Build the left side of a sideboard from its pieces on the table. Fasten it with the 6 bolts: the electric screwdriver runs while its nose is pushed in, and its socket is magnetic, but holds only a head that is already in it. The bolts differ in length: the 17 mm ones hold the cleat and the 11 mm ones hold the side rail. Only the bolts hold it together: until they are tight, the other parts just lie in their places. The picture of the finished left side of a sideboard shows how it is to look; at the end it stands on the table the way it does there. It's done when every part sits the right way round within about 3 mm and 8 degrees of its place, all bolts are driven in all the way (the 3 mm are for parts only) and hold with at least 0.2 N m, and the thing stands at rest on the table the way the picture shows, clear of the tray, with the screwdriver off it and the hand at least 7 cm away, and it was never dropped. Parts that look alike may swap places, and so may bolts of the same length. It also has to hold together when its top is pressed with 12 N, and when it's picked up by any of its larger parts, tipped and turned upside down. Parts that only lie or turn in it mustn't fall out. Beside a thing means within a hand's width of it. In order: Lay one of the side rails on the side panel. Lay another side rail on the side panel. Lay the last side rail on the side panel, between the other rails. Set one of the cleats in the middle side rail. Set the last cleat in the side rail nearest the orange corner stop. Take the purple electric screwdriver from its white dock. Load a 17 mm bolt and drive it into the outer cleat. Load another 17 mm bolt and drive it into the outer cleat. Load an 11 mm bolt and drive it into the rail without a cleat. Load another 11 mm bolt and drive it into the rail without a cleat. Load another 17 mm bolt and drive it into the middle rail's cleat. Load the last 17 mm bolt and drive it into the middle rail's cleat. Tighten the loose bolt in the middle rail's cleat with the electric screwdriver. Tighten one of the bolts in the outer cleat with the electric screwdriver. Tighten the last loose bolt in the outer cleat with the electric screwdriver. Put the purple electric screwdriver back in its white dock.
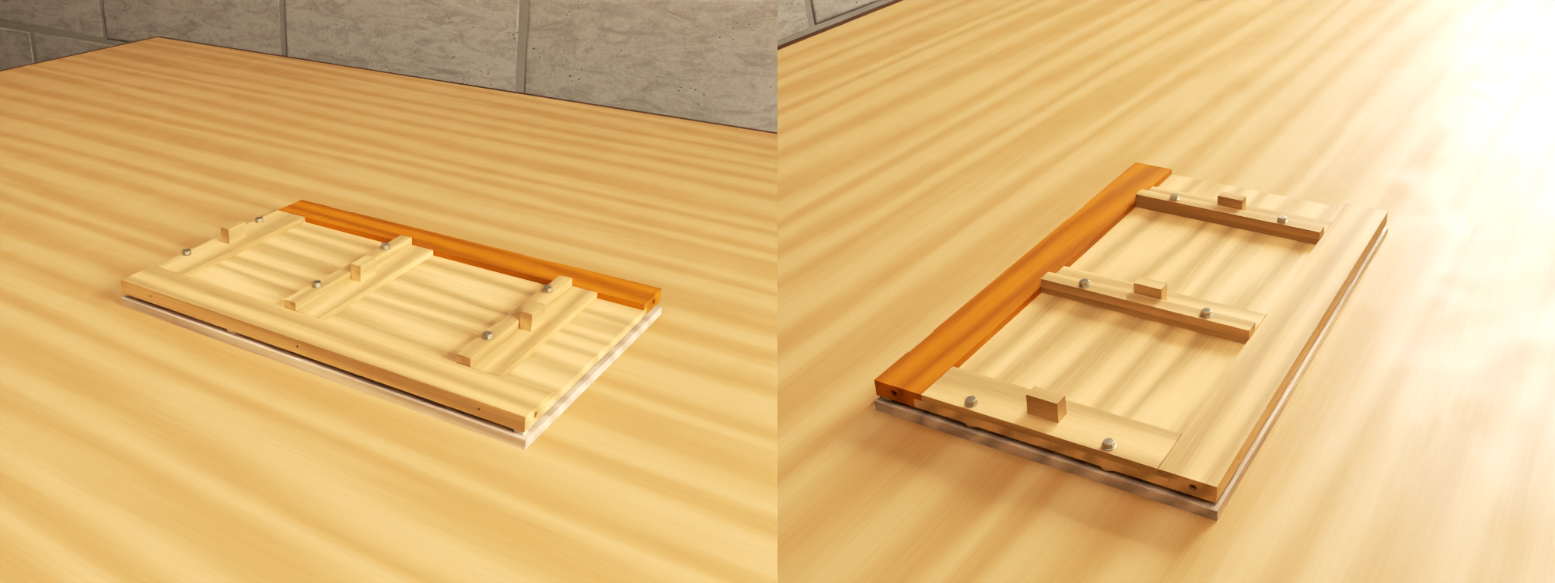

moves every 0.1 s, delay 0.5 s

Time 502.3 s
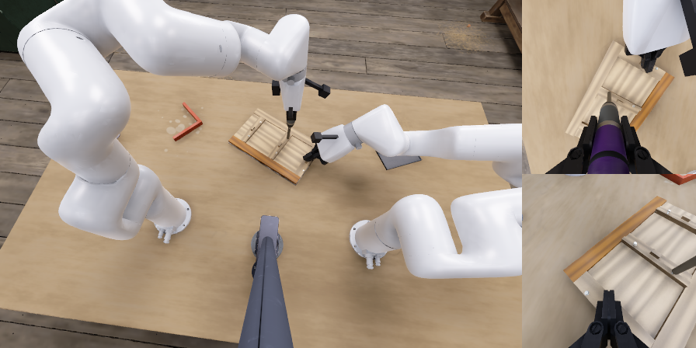C566 R538683346430571490485499599000e650596290 L522650371512599499488500401029e440557303

hold
hold
hold
L498506499
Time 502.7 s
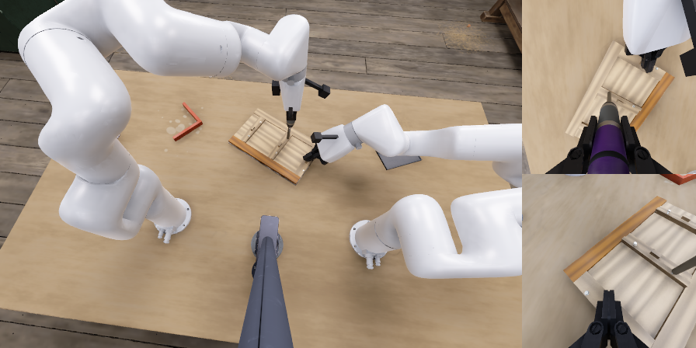C566 R538683346430571490485499599000e650596290 L522651371512599499488500401029e440557303

hold
L498506498
hold
hold
